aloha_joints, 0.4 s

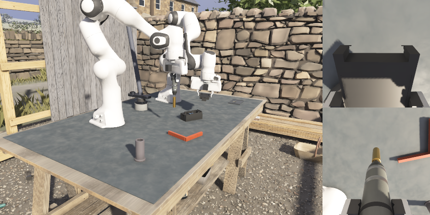R joints 16 -30 11 156 7 53 -41, 387 -197 283, 2 0 -100, 89 -46 1, 31. L joints 27 4 4 145 0 34 -39, 439 128 143, -6 3 -100, 94 34 -5, 60. Camera 1057 -1378 490, -52 81 -27, 84 54 2
[0.479, 0.068, 0.066, 2.539, 0.004, 0.601, -0.685, 0.75, 0.275, -0.521, 0.192, 2.715, 0.118, 0.933, -0.716, 0.38]

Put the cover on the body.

[0.518, 0.162, 0.165, 2.419, -0.019, 0.654, -1.111, 0.68, 0.276, -0.522, 0.189, 2.714, 0.121, 0.933, -0.720, 0.00]
